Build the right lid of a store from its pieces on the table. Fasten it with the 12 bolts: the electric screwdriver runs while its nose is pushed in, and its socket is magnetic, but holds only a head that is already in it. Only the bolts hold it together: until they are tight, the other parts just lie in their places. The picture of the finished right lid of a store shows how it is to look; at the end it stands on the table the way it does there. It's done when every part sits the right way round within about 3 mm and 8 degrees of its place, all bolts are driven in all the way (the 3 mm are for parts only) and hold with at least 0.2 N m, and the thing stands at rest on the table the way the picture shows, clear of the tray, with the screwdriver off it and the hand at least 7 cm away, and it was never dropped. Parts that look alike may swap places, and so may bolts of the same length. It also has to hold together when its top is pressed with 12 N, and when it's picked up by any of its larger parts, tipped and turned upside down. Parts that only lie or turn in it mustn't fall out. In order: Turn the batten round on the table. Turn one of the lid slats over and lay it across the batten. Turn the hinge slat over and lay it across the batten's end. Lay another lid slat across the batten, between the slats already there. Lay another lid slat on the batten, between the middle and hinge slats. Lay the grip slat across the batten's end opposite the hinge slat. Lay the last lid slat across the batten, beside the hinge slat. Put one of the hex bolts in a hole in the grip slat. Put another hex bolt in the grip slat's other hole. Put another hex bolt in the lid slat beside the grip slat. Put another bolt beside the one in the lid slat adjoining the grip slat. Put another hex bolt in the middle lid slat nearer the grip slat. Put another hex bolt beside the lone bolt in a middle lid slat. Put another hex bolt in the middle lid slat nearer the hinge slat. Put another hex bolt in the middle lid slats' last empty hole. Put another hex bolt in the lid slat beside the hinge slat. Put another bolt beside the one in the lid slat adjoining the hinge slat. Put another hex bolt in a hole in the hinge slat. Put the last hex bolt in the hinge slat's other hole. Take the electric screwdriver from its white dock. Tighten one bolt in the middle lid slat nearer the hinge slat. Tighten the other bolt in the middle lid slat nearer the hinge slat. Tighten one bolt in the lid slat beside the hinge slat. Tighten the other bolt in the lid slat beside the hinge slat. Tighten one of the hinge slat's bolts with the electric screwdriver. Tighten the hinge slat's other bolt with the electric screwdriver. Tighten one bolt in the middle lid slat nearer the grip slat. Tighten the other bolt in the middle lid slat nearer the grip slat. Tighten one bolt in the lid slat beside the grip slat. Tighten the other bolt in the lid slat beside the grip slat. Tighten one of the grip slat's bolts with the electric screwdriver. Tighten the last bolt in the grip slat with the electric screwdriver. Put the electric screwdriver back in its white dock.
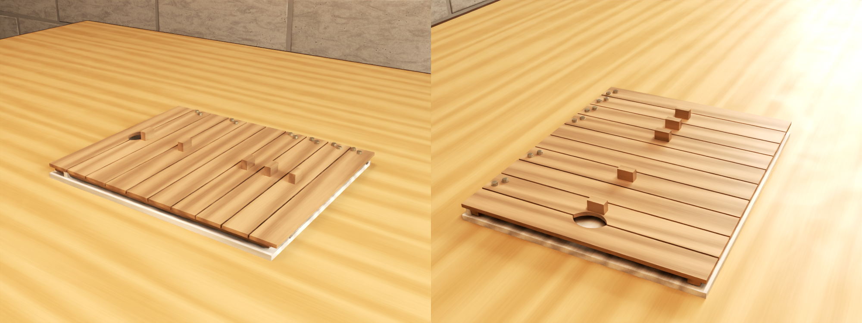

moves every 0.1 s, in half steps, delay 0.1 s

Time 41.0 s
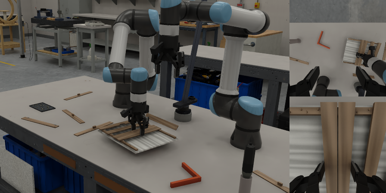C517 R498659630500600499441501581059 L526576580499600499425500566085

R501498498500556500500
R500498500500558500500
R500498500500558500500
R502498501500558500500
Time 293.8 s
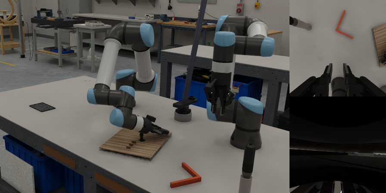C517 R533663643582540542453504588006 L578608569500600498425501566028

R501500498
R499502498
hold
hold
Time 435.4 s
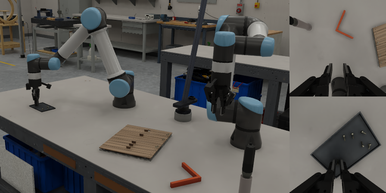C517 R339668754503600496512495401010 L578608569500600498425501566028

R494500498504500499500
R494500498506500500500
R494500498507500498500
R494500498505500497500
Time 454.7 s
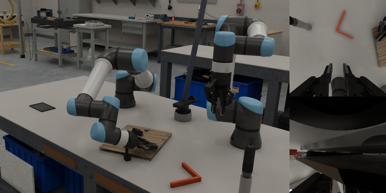C517 R518663601582540542454503589014 L578608569500600498425501566028

R498466501498500499500
R490456508496500499496
R474456520490500499500
R458464535484498500500
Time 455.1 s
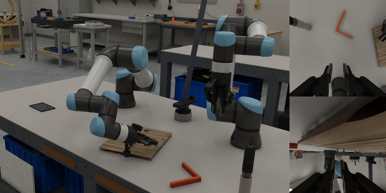C517 R517656601582540541454504589014 L578608569500600498425501566028

R442474549475498502500
R431488559470498503500
R426490563468500502500
R425494565468498502500
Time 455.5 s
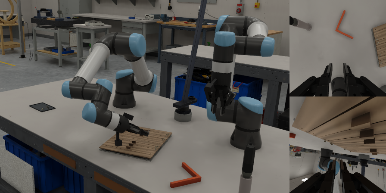C517 R503651613581548533453521585010 L578608569500600498425501566028

R425494565467496506500
R427496566469496508500
R427494566471496509500
R426496563473496509500
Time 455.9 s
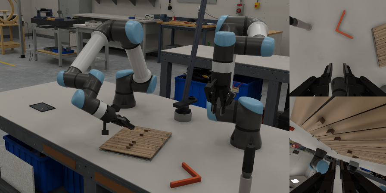C517 R489650626580556523451538578010 L578608569500600498425501566028

R424496563473496509500
R423498565474496512500
R425498565476494512500
R425498565476494514500
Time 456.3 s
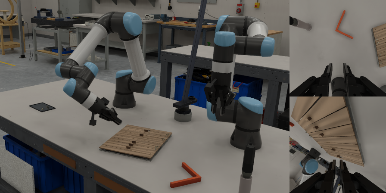C517 R472649640575564513446550568010 L578608569500600498425501566028

R423498565476494514500
R423500565478494515500
R423502565479492515500
R426502563481492518500
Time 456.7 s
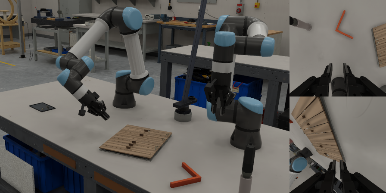C517 R454649656567574502438556555010 L578608569500600498425501566028

R426502563483492518500
R423502565483492518500
R423504565485492519500
R423504565487492519500
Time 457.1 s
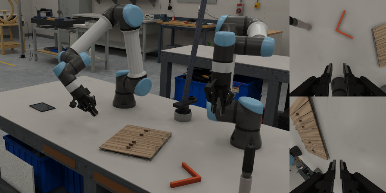C517 R438650671558581494428554543010 L578608569500600498425501566028

R423504565489492520500
R423504565489492520500
R423506565491492520500
R423508567493492521500
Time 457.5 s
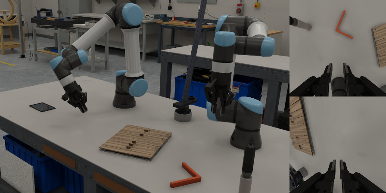C517 R423651683548587489420549535010 L578608569500600498425501566028

R423508565494492521500
R423508565496492522500
R421506566496492522500
R418508568498492522500
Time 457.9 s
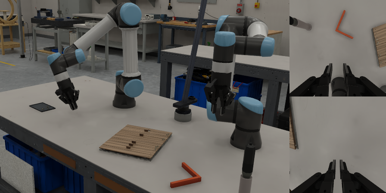C517 R407653698535593487412538527010 L578608569500600498425501566028

R421508564501492521500
R421508564501490521500
R419508566503490521500
R421510566503492521500
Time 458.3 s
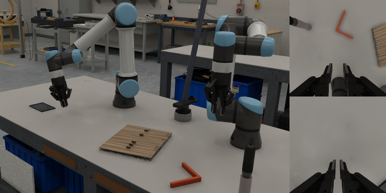C517 R388654714520597487405523520010 L578608569500600498425501566028

R423512567505492520500
R423514567508492518500
R423514565508492518500
R427516558508494517500
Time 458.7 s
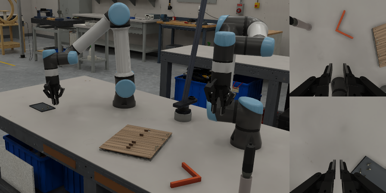C517 R372657729508599491401509515010 L578608569500600498425501566028

R440518548507496514500
R458518533506496510500
R477516519
R488514505501500504500
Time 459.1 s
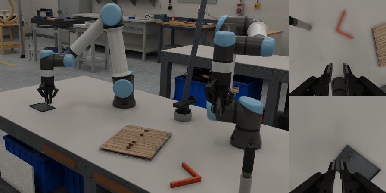C517 R361661739500600496401501511010 L578608569500600498425501566028

hold
R498502499
hold
hold
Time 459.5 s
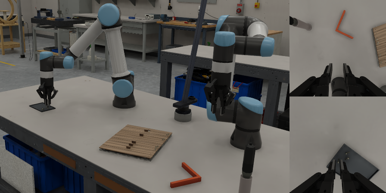C517 R360662739498600496401499511010 L578608569500600498425501566028

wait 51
R499502502501500498500
R500506506502504494500
R501512513503510490500
R501518519504516486500
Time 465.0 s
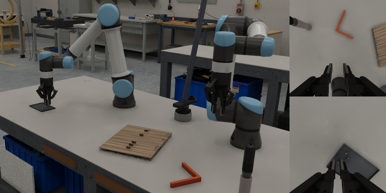C517 R360662740500600496401501512010 L578608569500600498425501566028

R501518519504516485500
R500516515503512488500
R500516508502508492500
R499512504
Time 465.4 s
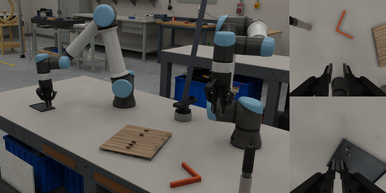C517 R360667743510599498403510524010 L578608569500600498425501566028

R499510502
R500506500
hold
R500502500
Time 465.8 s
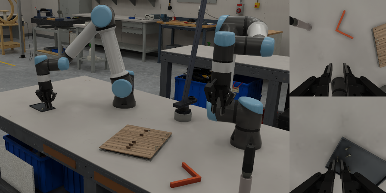C517 R360668744511599498404511525010 L578608569500600498425501566028

hold
hold
R500500500
hold
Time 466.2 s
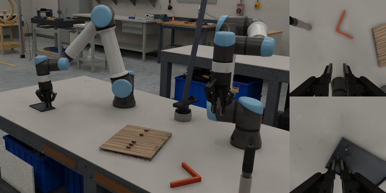C517 R360669744511599498404511524010 L578608569500600498425501566028

hold
hold
R500500500500500500497
hold
hold
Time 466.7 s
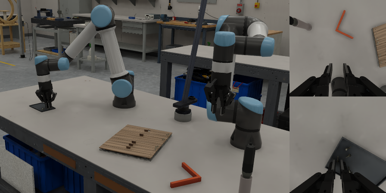C517 R360668744511599498404511524006 L578608569500600498425501566028

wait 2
R500498500
R498498501
R495498503
R497500503
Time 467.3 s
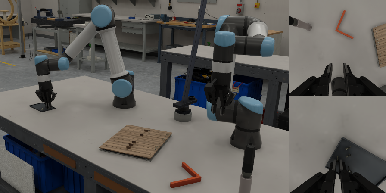C517 R360668744511599498404511524006 L578608569500600498425501566028

hold
R499500502500500500504
hold
hold
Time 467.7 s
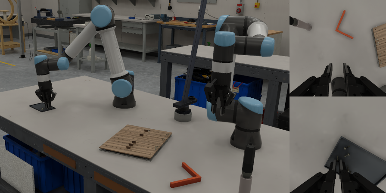C517 R359668744511599498404511524007 L578608569500600498425501566028

hold
R500502500499500504500
R501502498497500510500
R501500498498500514500
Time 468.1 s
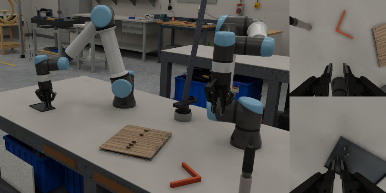C517 R359668745510599498404510524010 L578608569500600498425501566028

R502500499498500516500
R502502501496500514500
R500504500
hold
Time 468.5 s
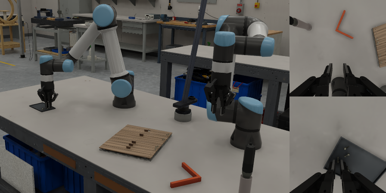C517 R360668744500600496403501524010 L578608569500600498425501566028

hold
hold
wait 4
R500500500500500500495
R500500500500500500495
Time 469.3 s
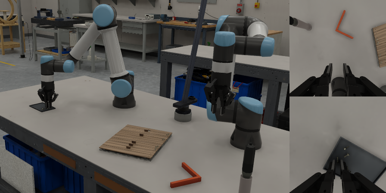C517 R359669744499600496403500524009 L578608569500600498425501566028

R500502500
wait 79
R500496500
R500486500
R505474495500502500500
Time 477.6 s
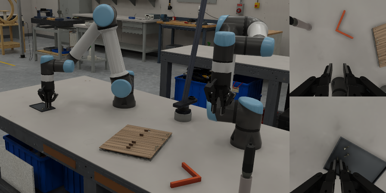C517 R359668744499600496403500524006 L578608569500600498425501566028

R516462486499502498500
R532460473498502493500
R549466455495504488500
R563476440493504486500
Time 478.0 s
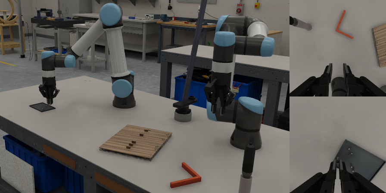C517 R366660738503600493404505526006 L578608569500600498425501566028

R568482435494506484500
R571486432492506482500
R574490430494506482500
R574490428495506480500
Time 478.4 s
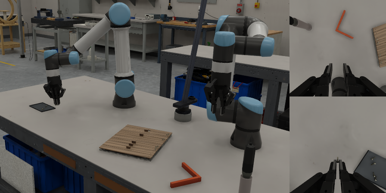C517 R379657725513599489406515530006 L578608569500600498425501566028

R573490432497506481500
R573490432497506479500
R575490433499506479500
R578490431499508479500
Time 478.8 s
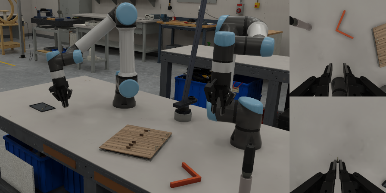C517 R395655710526596487410529534006 L578608569500600498425501566028

R578490429501508480500
R576492429504506478500
R574494430506506477500
R574494430506506477500
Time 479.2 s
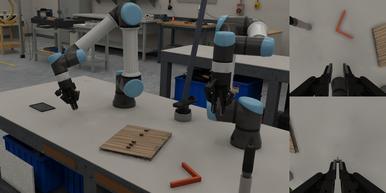C517 R414653693540591488418541540006 L578608569500600498425501566028

R576494431507506479500
R575494433509506480500
R573496432509508480500
R574496430511508480500
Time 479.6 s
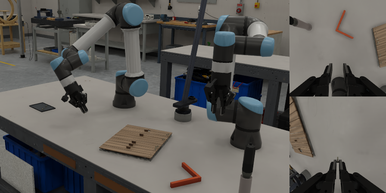C517 R428651680551586492425548546006 L578608569500600498425501566028

R576498431513506481500
R574498430515506481500
R574498430515506481500
R574496430517506482500
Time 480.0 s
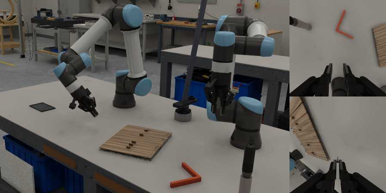C517 R444651665561579498434552555006 L578608569500600498425501566028

R573498432519506482500
R573500432519506484500
R573502432521504485500
R573500432522504485500
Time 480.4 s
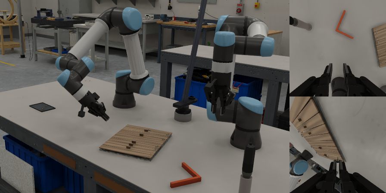C517 R460650651570571507442550565006 L578608569500600498425501566028

R573502432522504485500
R576502431524506488500
R576504431526504488500
R576504431527504491500
